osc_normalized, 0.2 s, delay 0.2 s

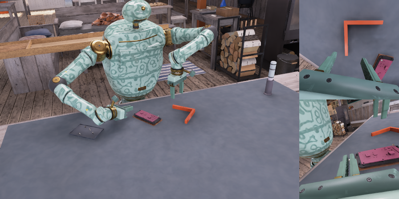R 394 -196 809, -34 91 -24, 94 35 1, 6. L 485 53 864, -1 0 -100, 34 -94 0, 68. Base. Camera 1531 -666 1503, -78 41 -47, 49 87 -5

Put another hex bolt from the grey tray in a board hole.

[0.117, 0.040, -0.010, 0.000, 0.000, 0.000, 0.94, 0.000, 0.000, 0.000, 0.000, 0.000, 0.000, -0.24, 0.000, 0.000, 0.000]
